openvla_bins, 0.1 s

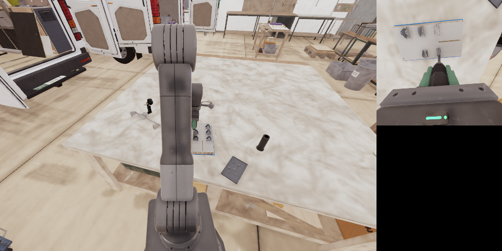R 35 -5 855, 0 74 68, -4 68 -74, 33. Base. Camera 736, 0 -73 -68

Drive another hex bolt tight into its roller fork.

128 129 128 128 128 128 53 128 128 128
